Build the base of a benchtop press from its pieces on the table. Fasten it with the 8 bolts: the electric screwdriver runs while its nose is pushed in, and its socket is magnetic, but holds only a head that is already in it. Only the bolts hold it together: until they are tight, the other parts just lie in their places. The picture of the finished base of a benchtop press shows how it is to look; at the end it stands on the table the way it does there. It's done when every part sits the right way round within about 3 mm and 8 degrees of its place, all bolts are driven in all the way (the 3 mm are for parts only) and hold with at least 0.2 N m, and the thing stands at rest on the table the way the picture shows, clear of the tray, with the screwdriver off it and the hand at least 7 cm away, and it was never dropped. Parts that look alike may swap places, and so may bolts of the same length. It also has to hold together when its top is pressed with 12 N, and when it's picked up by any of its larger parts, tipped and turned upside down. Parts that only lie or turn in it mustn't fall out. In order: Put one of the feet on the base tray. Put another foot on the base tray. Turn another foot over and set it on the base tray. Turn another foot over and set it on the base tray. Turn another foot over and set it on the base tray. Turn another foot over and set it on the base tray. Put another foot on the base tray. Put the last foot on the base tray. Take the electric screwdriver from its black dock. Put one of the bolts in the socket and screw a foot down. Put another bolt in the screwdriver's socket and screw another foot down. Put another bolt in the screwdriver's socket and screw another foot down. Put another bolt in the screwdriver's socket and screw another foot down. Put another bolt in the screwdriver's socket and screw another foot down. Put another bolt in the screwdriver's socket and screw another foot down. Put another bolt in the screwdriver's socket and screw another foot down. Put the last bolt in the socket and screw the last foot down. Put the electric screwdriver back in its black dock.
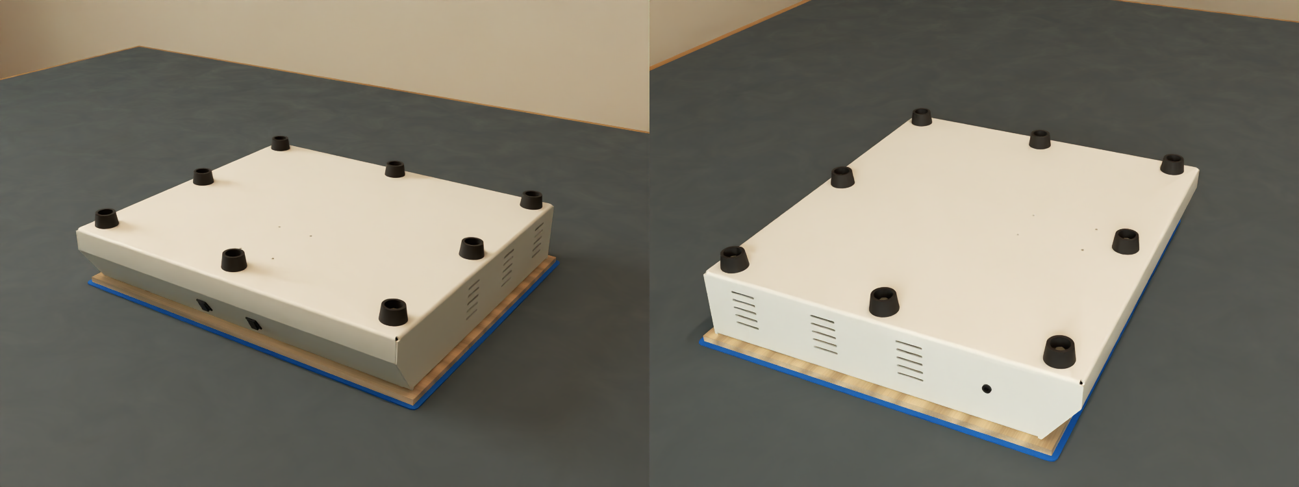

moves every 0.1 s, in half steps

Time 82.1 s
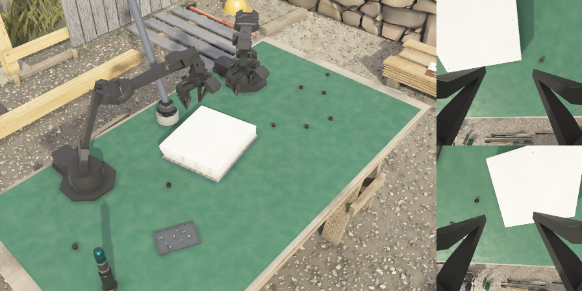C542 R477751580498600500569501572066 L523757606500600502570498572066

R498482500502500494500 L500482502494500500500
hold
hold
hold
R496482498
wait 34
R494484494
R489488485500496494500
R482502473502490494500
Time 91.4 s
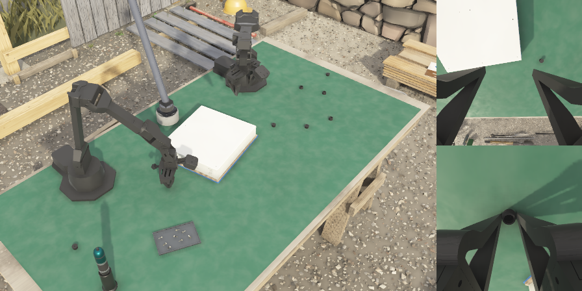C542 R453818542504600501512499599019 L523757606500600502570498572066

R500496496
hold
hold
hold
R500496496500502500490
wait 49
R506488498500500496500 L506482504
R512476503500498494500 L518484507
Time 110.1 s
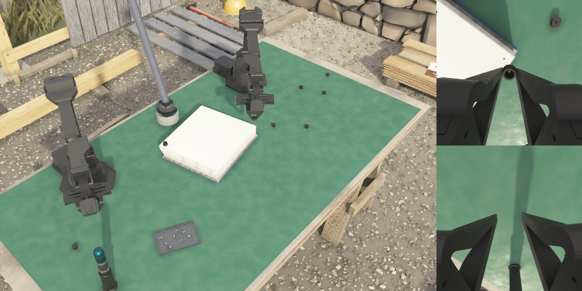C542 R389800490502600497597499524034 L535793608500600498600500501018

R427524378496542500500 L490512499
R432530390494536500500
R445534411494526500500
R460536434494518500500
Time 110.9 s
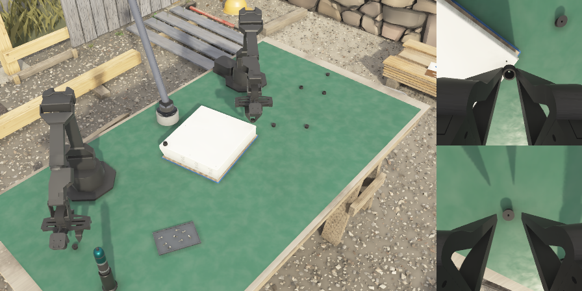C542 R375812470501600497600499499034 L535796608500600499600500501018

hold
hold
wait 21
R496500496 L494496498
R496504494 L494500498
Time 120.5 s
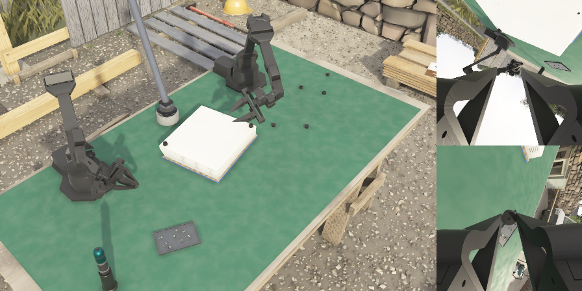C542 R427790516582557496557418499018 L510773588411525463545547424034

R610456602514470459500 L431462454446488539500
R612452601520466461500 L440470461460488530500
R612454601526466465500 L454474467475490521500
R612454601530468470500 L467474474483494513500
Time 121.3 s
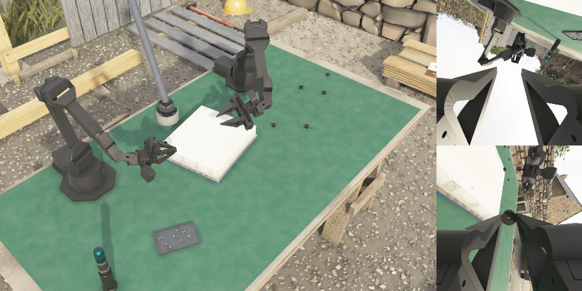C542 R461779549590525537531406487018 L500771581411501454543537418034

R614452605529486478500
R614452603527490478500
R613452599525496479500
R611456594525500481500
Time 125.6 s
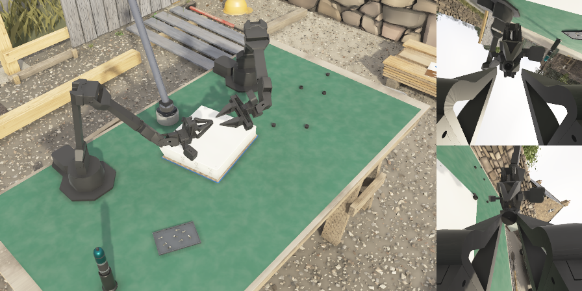C542 R493772577591503542519408466018 L499771580411501454543537418034

L465476482
L465476482
L469476484
L473476486
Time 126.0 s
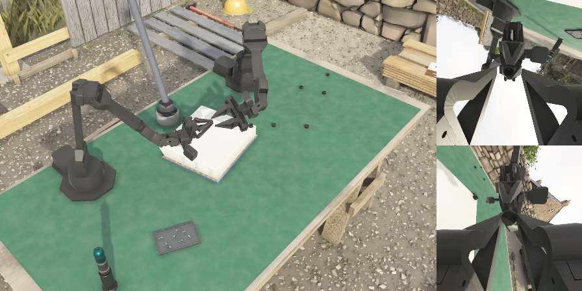C542 R493772577591503542519408466018 L494771578411501454543536417034

L481476489
L486476491
hold
hold
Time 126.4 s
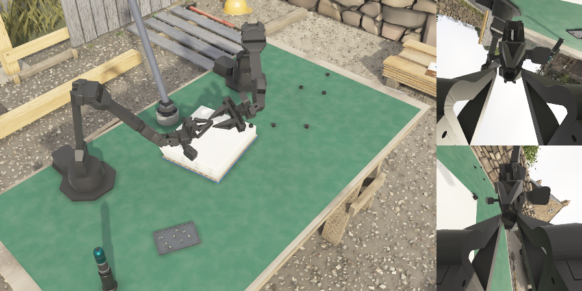C542 R493772577591503542519408466018 L492771577411501454543536417034

L494476496496500502478
hold
L494476496
hold
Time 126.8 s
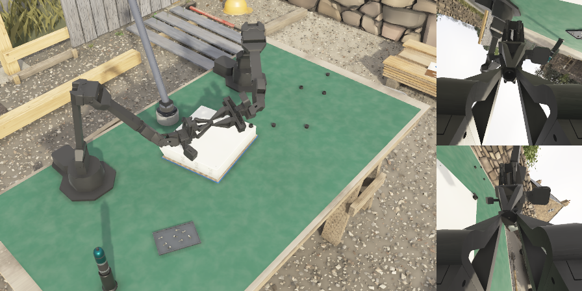C542 R493772577591503542519408466018 L492771577411501454543536418018

hold
hold
hold
L494476496494500502490
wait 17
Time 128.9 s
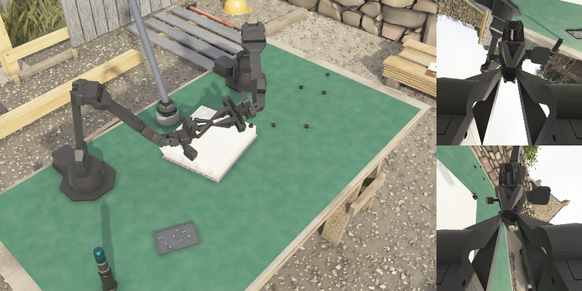C542 R493772577591503542519408466018 L492771577411501454543536418018

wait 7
R504482506500498494515 L494472498
R506482500500500494500 L494466502
R506482496 L494460504492500502500
hold
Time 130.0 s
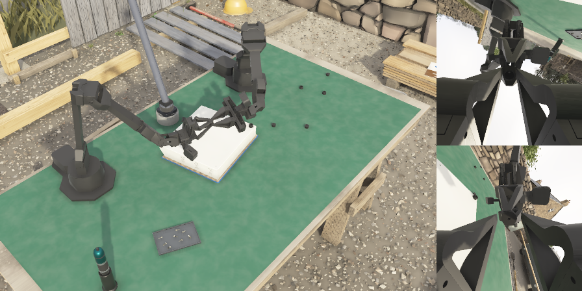C542 R493772577591503542519408466033 L492771577411501454544536418018

R504480496
R500478494502502494500
R492476492 L498462506
R485476487 L504462504
R473476480 L512460507494500500500
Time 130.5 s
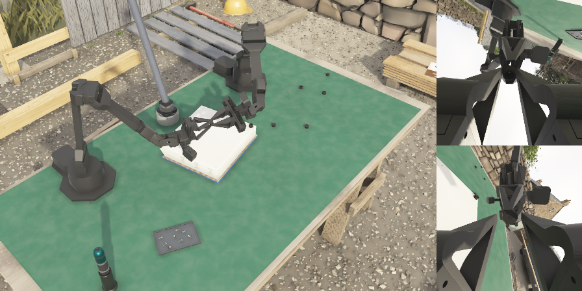C542 R492773577591503542519408466033 L492771577411501454543537418018

R462474470502500492500 L521460513496502498500
R450476459 L533462522504504494500
R443476445500498492500 L542466538517508485500
R436478434 L545470555532512474500
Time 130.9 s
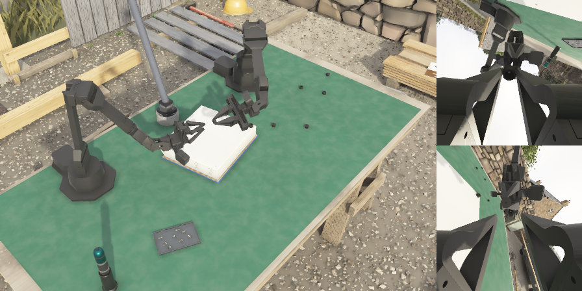C542 R485772571590502543519408465033 L496771580410510457542542420018

R432478422 L544476571544514462500
R433480418500502494500 L539484582553516451500
R438482420 L531492592557514441500
R450484435 L525498596558510435500
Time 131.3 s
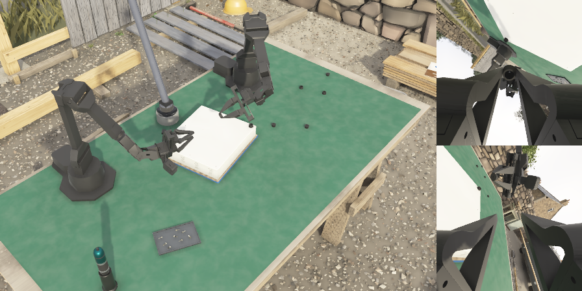C542 R475772558591502542518408465033 L502775593414544474549558435018

R463486454498502496500 L521500593556504429500
R476486473 L515506593552500425500
L513512593547494421500
L515518589539488418500
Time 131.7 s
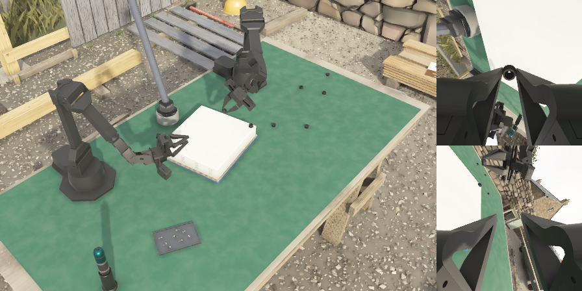C542 R471772553591502541518408465033 L505781608440580495573552456018

L515522583527482415500
L516530575517478417500
L513530561502480422500
L509530545492484435500
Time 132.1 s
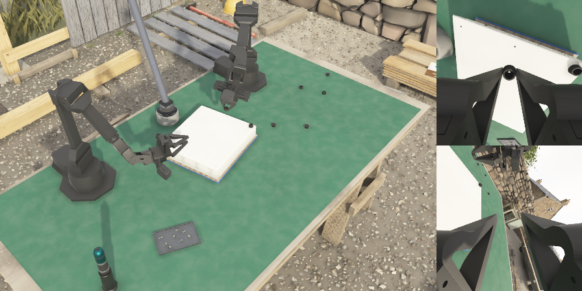C542 R471772553591502542518408466033 L507789620481598503594519472018

L506526528487492453500
L503522518486496469500
L503520510491498483500
L502512504494500492500
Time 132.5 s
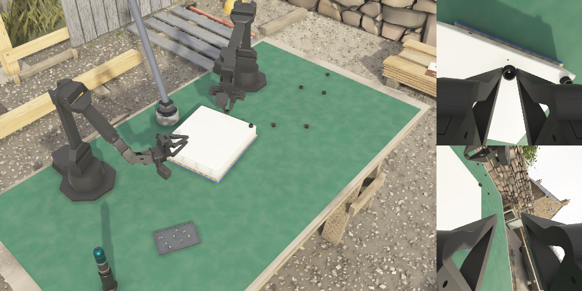C542 R471772553591502542518408466033 L508796624498600499597501475018

L500502500
hold
hold
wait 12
L494496500
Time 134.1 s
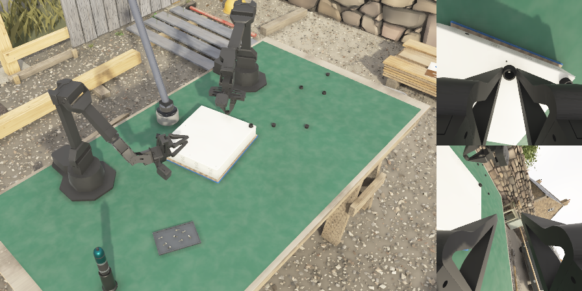C542 R471772553591502542518408466033 L508796624499600499597500474018

L494502500
L494510504
L494516506
L494520508
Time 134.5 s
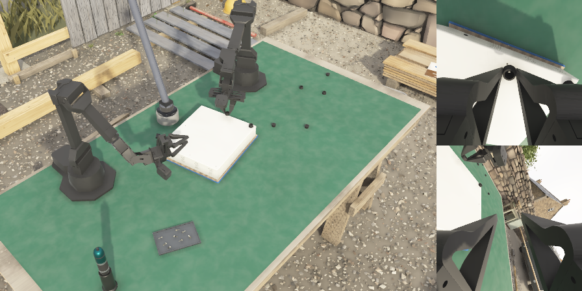C542 R471772553591502542518408466033 L508799625499600498597500475018

L492522506
L492518504
L492516502
L494510502
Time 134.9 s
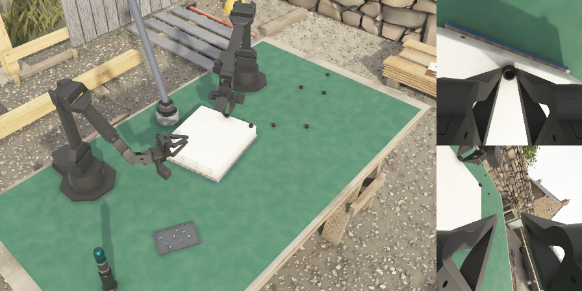C542 R471772553591502542518408466033 L508802626499600498597500474018

L494504500498500500516
hold
hold
L496496500
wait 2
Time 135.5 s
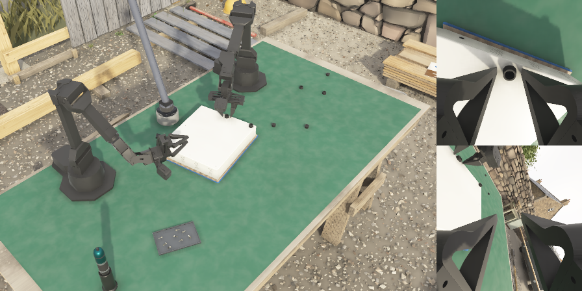C542 R471772553591502541518408466033 L508803626500600498597500475034

L496494498
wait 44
L496486496496500502500
L501472490494498502500
L505456488492496504500
L515440487490494503500
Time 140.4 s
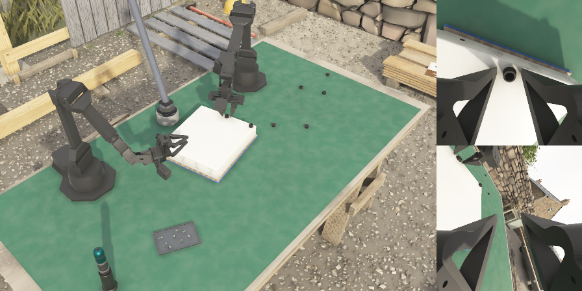C542 R471772553591502541518408465033 L508803626500600499597500475034

L531428486490488503500
L559432489492482502500
L587442493494472502500
L615458493492464502500
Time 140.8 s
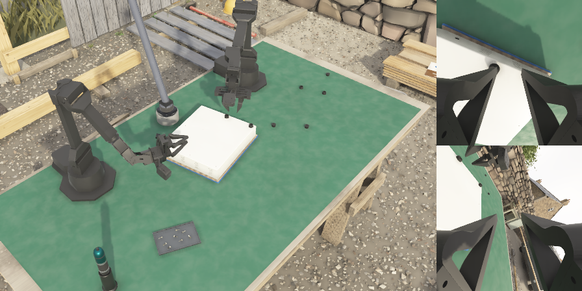C542 R471772553591502541518408465033 L517796626500600499599500484034

L633474492492458500500
L644498498496454500500
L646516500498452500500
L644528502498454500500
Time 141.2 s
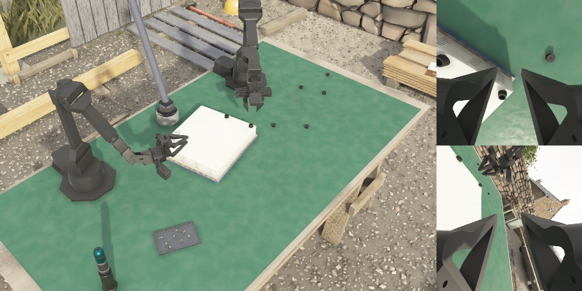C542 R471772553591502541518408465033 L539797626500600498600500508034

L634542502498456500500
L616552503498462500500
L594556501498470500500
L566554502
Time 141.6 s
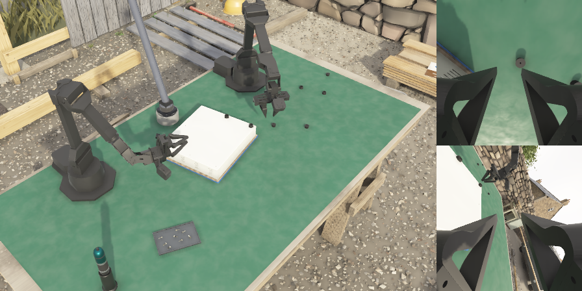C542 R471772553591502541518408465033 L556806626500600498596500527034

L542546500498490500500
L522534499
L512520499498498500500
hold
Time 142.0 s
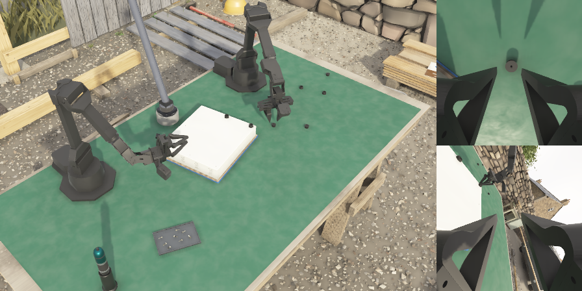C542 R471772553591502541518408465033 L560812626500600498595500530034

hold
hold
hold
hold
L504496498
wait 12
L504496498
L504500498
L504504498
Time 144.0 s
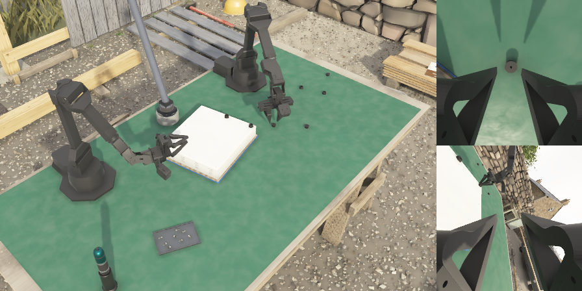C542 R471772553591502541518408465033 L560812626500600498595500530034

L506510498
L506516500
L508520500
L508522500
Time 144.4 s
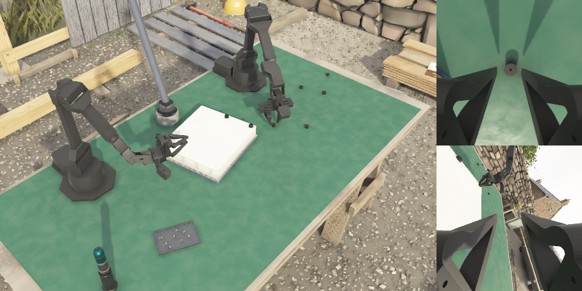C542 R471772553591502541518408465033 L560815627500600498595500530034

L508516498
L506510498
hold
L504500498
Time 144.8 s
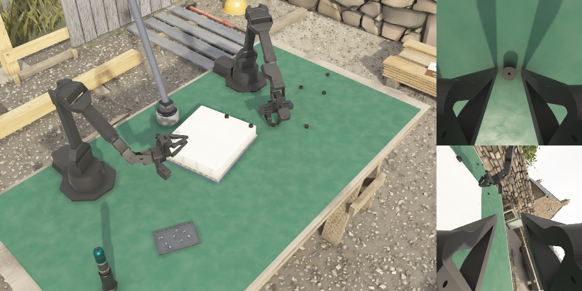C542 R471772553591502541518408465033 L561818627500600498595500530034

hold
L504496498498500500478
hold
hold
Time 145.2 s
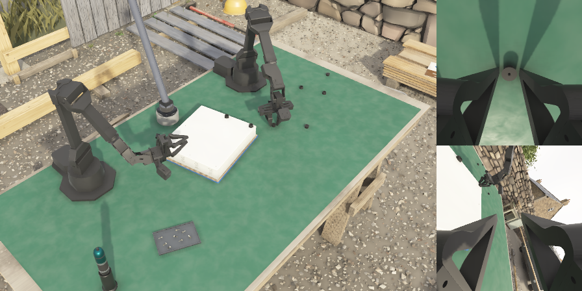C542 R471772553591502541518408465033 L561818627500600498595500530023

hold
hold
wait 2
L504496498498498500490
hold
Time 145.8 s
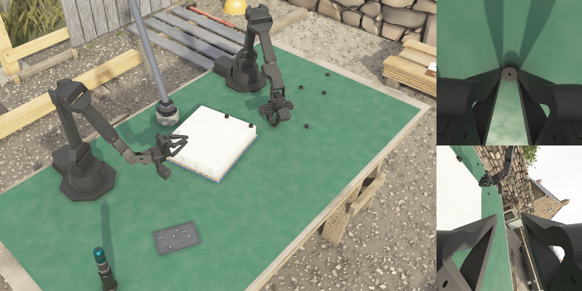C542 R471772553591502541518408465033 L561818627500600498595500530018

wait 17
L504494496
R504484500496498492500 L506482492496500500500
R510484505491496489500 L507466486492498500500
R514484509477494483500 L503450482490496503500
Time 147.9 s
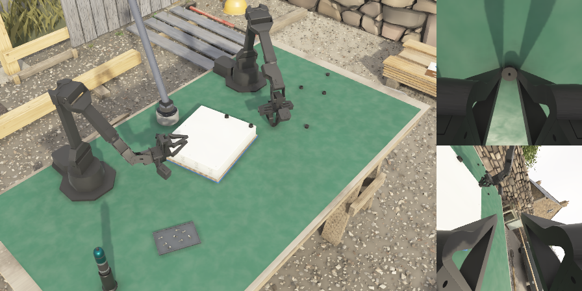C542 R471772554591502542517407468033 L561818627500600499595501530018

R519484513463492478500 L497432476485494509500
R521482519450488469500 L482416467481490523500
R523482523440484463500 L464406460476488537500
R525482525432482456500 L443400447467486550500
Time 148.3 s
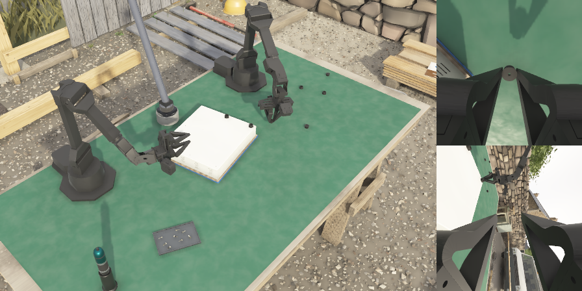C542 R473772556588502547504400496033 L556810624486599493593516534018

R526482528429482452500 L424394434459486560500
R528482530427482450500 L406396425452484565500
R528482532427482448500 L394398422450484567500
R528480532427482446500 L390406420452484565500
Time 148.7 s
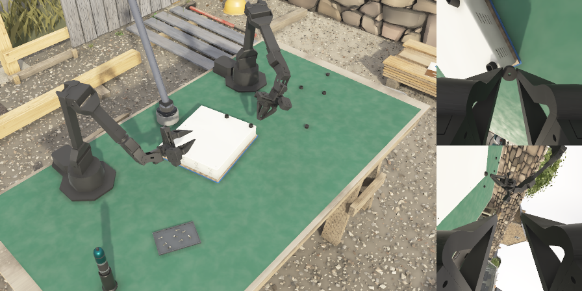C542 R477772560584501554478410536033 L541798614454584471578554533018

R526480530427480444500 L390418422454482563500
R526480530429482442500 L388420421456482562500
R526480528431482442500 L386422421459480560500
R526480530433482442500 L390426422463480558500
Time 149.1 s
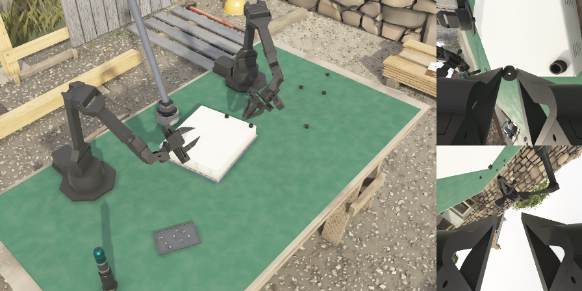C542 R480771564579501562450441564033 L524787602435556449552582524018

R526480530435482440500 L392428422465480556500
R526482530439484442500 L395428418467482556500
R526482530447484447500 L395426414467482554500
R526482530458488458500 L399428414469482552500
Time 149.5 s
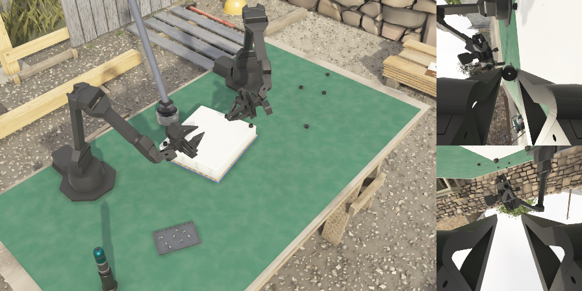C542 R484771568573501568433482572033 L508778590428526436524596512018

R528482530472492468500 L403430414471482548500
R527484526483494479500 L416440425478484541500
R523484521 L430452436482486533500
L451462451487490521500
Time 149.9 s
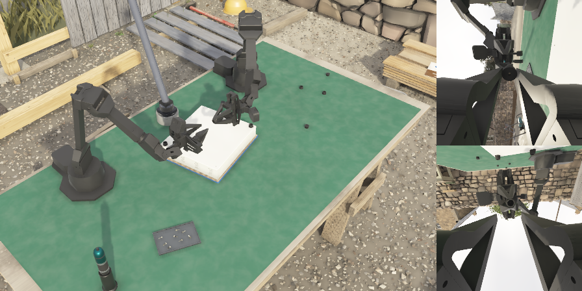C542 R487771571571502570430495571033 L495772580430505429503600504018

R512484507498500494500 L468468464489492513500
L483472477
hold
hold
